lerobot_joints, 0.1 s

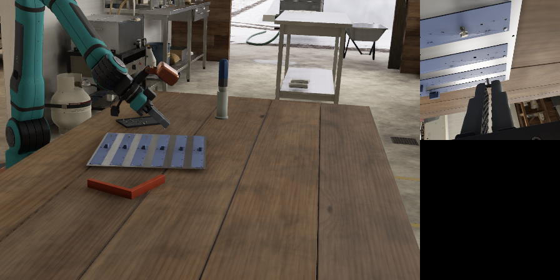R joints 50 5 118 62 42 -95, 601 -438 56, 74 3 -67, -3 100 1, 6. Base. Camera 666 -2103 502, 4 96 -29, 100 -3 3
{"j1.pos": 49.9, "j2.pos": 4.7, "j3.pos": 118.3, "j4.pos": 61.8, "j5.pos": 41.5, "j6.pos": -95.0, "grip.pos": 5, "forward.pos": 0.0, "left.pos": 0.0, "turn_left.pos": 0.0}

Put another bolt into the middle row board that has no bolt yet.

{"j1.pos": 50.6, "j2.pos": 6.1, "j3.pos": 119.2, "j4.pos": 67.0, "j5.pos": 41.4, "j6.pos": -100.8, "grip.pos": 0, "forward.pos": 0.0, "left.pos": 0.2, "turn_left.pos": 0.0}
